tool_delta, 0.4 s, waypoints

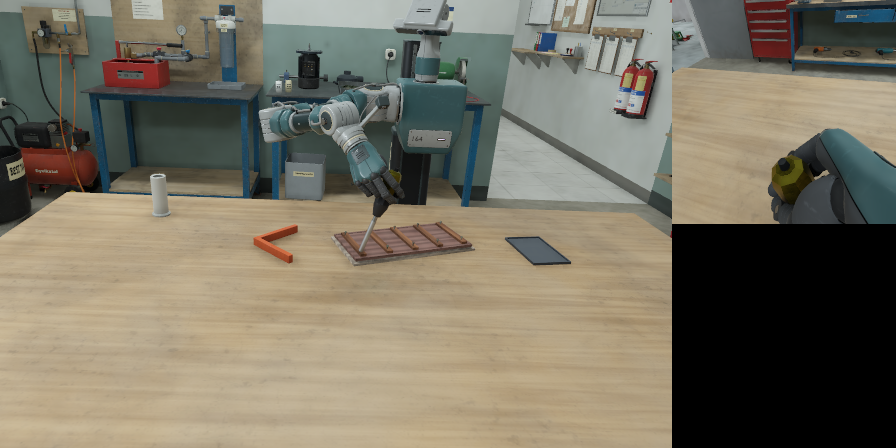R 150 365 1057, 63 78 2, 0 3 -100, 0, tips 13 39 121, 23 49 123, 3 51 124, -10 44 55, -22 42 51. Base. Camera 527, 2 38 92, 100 -4 0

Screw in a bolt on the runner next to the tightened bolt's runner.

R522499505500488500500t501531485i496483491m502489493r500499501l501499500 B500500500
